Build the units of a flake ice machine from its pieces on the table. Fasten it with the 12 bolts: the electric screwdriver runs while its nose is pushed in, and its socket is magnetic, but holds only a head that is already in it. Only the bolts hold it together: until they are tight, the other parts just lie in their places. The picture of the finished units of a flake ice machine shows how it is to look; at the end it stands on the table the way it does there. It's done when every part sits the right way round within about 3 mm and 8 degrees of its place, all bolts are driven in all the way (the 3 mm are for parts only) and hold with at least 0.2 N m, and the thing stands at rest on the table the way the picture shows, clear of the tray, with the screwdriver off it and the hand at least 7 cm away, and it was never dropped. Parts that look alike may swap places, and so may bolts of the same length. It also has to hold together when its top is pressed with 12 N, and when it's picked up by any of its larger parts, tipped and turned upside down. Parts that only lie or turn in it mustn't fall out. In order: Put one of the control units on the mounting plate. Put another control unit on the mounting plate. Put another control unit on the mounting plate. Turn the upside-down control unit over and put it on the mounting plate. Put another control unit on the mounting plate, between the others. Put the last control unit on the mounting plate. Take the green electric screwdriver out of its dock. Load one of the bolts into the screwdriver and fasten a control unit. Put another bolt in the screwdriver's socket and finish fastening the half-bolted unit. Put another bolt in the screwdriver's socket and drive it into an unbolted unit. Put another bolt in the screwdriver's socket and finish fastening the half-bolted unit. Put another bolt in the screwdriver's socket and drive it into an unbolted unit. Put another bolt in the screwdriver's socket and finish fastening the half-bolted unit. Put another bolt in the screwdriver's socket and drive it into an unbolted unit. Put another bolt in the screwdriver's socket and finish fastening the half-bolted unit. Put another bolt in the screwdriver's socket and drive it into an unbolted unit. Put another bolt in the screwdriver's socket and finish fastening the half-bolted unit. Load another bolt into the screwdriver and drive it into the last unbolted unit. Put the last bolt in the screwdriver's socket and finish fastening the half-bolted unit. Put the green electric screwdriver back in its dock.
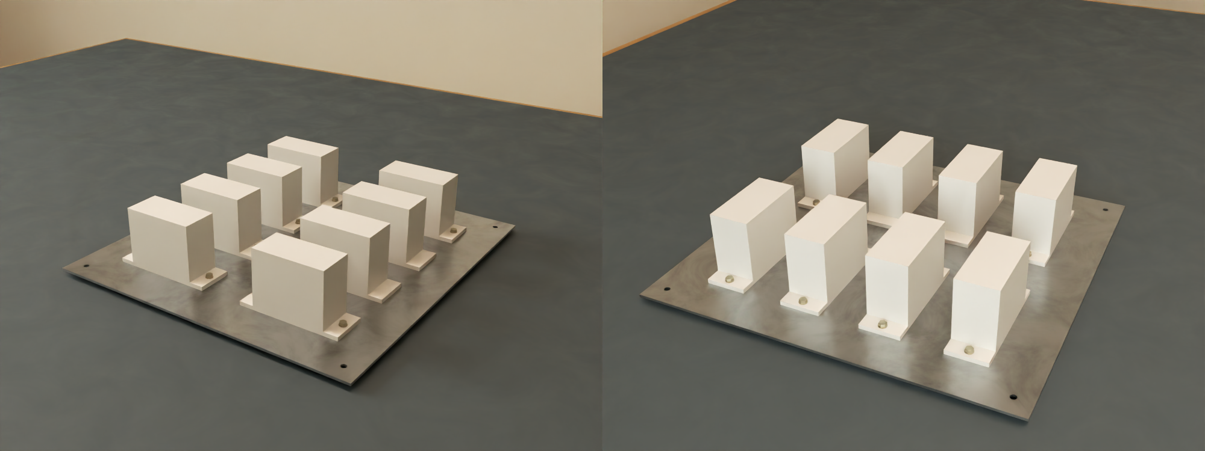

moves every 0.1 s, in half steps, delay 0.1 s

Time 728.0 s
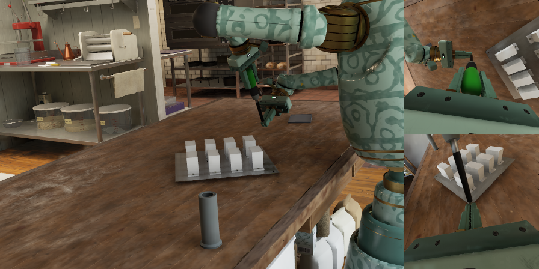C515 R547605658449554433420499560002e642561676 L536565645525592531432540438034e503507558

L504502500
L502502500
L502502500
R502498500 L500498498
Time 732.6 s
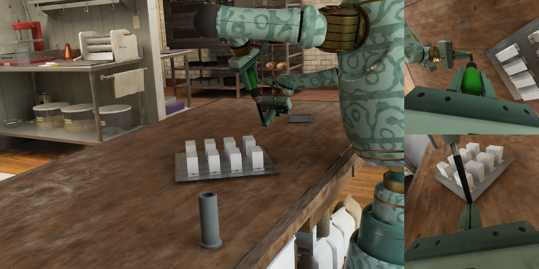C515 R547605658449554433420499560002e642561676 L537566645525591532432540438034e503507558

hold
hold
L502500500
hold
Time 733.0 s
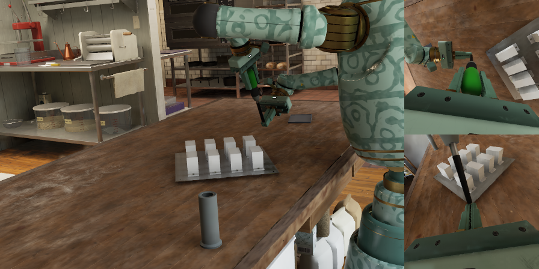C515 R547605658449554433420499560002e642561676 L537565645525591532432540438034e503507557

L500502500
L500502500
L502498498
L500496498
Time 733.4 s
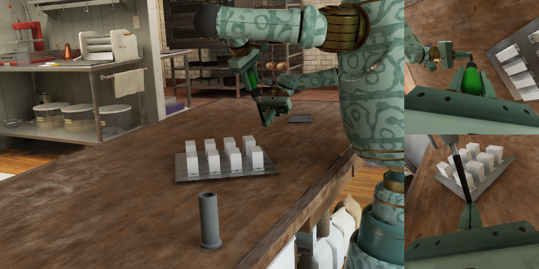C515 R547605659449554433420499560002e642561676 L537566645526591532432541439034e503508557

hold
L500498500
hold
hold
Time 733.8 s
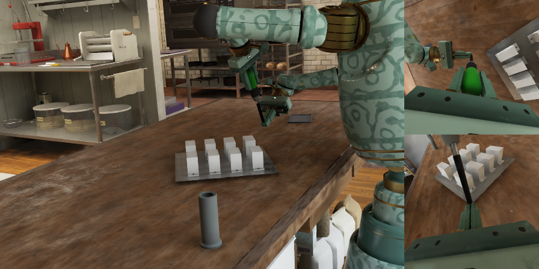C515 R547605658449554433420499560002e642561676 L537566645526591532432541439034e503507557

hold
L502502500
L502506502
L502510502
L504510502
R500494498 L504508502
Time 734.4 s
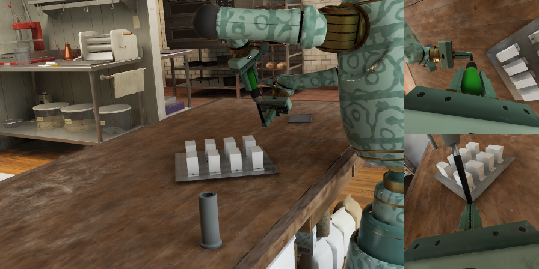C515 R547606659449554433420499560002e642561676 L537566645526591532432541439034e503508558

L504506502
L504506500
hold
L502500498
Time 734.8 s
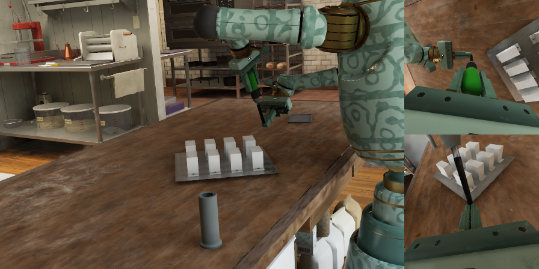C515 R548606659449555433420499560001e643561676 L537567646526591532433541438034e503508558

L502496496
L500494496
L500494496
hold
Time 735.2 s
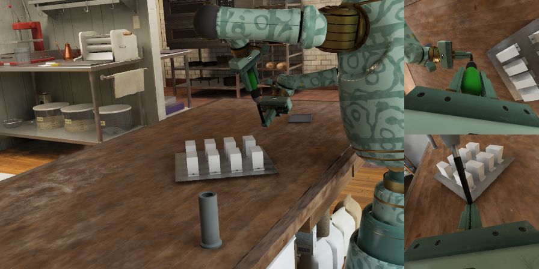C515 R547605659449554433420499560002e643561676 L537566645525591532433541438034e503508558

hold
hold
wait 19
R500500500500500500514
R500500500500500500512 L500496498
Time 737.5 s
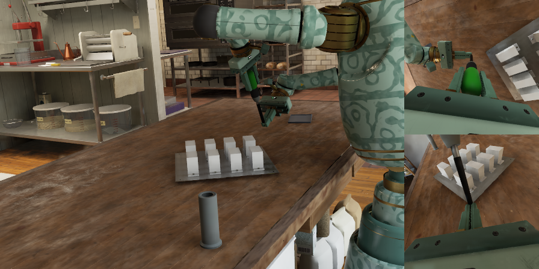C515 R547605659449554433420499560002e642561676 L537566645525591532432541438034e503508557

hold
R502498500
hold
hold
hold
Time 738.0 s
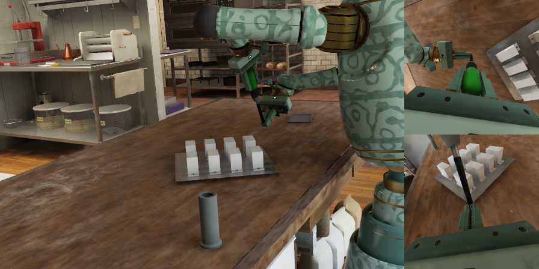C515 R547605659449554433420499560014e642561676 L537566645525591532432541439034e503508557

hold
L502496500
hold
R502498500 L500494498
R511490512 L496476492
R521478525502500500500 L489454484500498500500
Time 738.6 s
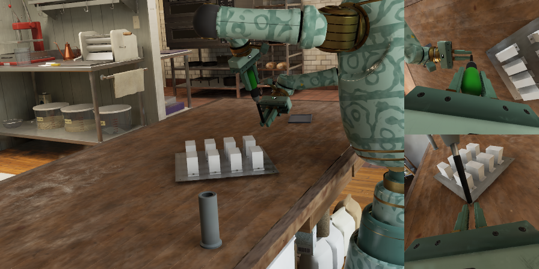C515 R548605659449554433420499560014e642561676 L537565645525591532432540438034e503508557

R542464536508496496500 L467448484496490502500
R560456541516490489500 L443456487492480504500
R572454545521486485500 L428466491488472507500
R580454544523484483496 L426476494486468509500
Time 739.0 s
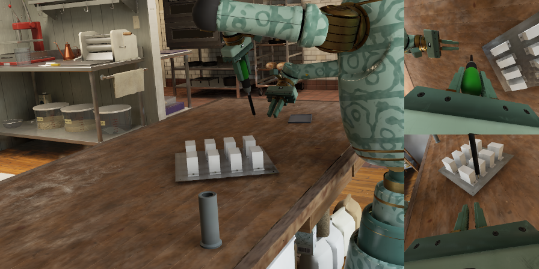C515 R559596668456564436417498555014e652553684 L526555642519594530440535428034e503501553

R588454544525482483500 L428486495484466507500
R592452546527482485500 L426492498484464507500
R594454544527482485500 L426498496484464507500
R596454543527482485500 L424502494484464505500
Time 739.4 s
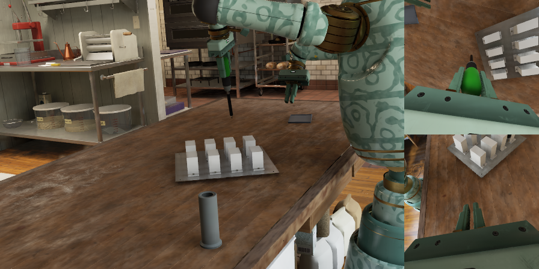C515 R576588677469578445411497546009e660545690 L512554641509597523457525413034e504498555

R596452541527482487500 L428508495484464503500
R594452540527482487500 L430514497484464503500
R590452540527484489500 L432518497484464503500
R588454542529484489500 L434520495484464501500
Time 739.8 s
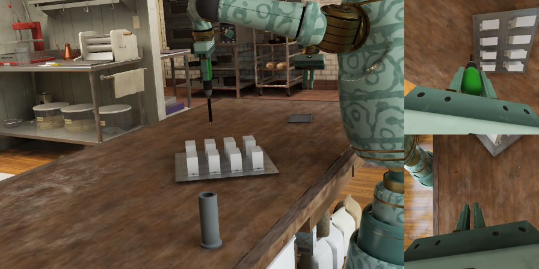C515 R596578686483590459406497534009e673533694 L496556640503599512481513403034e506497560

R588454540529482489500 L439530491482466501500
R588452540530482491500 L443542489484468501500
R590454540530484491500 L453556486490478500500
R588458540528484493500 L465564482
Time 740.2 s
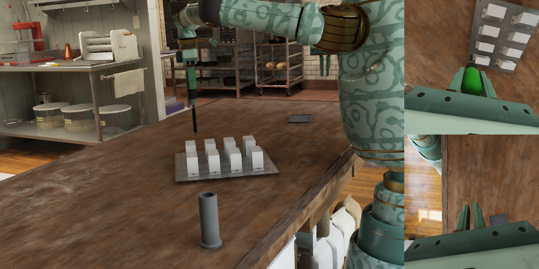C515 R616567696493598482402497521009e690521694 L482566638502600500506500400034e508502570

R576462534526484493500 L477558483e494528500
R563466527522488495500e543486486 L487546489500500500500
R547474520516492495500 L496526494
R535484512512494497500 L502512496
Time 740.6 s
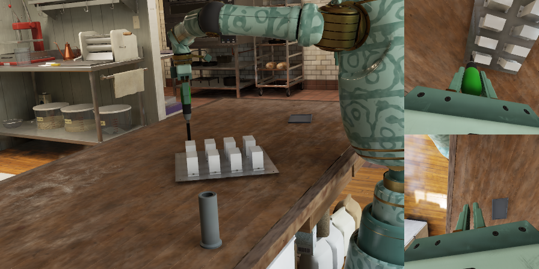C515 R629560702497600496401497513009e698518691 L479576636502600500506500400034e507506570

R518488507
R508494502502498498500 L502496498
hold
hold
